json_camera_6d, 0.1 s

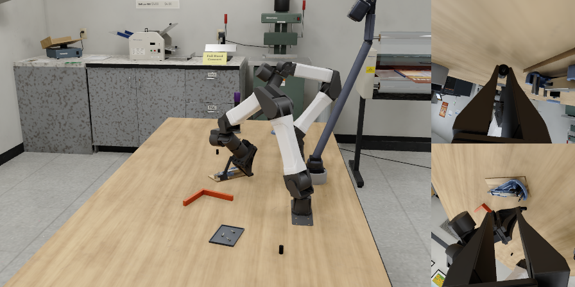R 162 -127 2020, -47 87 -16, 76 49 43, 30. L 130 122 1846, 56 57 60, -62 -19 76, 12. Camera 693, 0 -95 -30
{"right": {"position": [0.162, -0.127, 2.020], "rotation": [-0.450, -0.080, 0.890, 0.762, 0.486, 0.429], "gripper": 0.030}, "left": {"position": [0.130, 0.122, 1.846], "rotation": [-0.545, 0.800, -0.250, -0.622, -0.185, 0.761], "gripper": 0.012}}

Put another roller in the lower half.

{"right": {"position": [0.162, -0.127, 2.020], "rotation": [-0.449, -0.079, 0.890, 0.762, 0.486, 0.428], "gripper": 0.030}, "left": {"position": [0.129, 0.110, 1.843], "rotation": [-0.594, 0.763, -0.257, -0.599, -0.205, 0.774], "gripper": 0.002}}
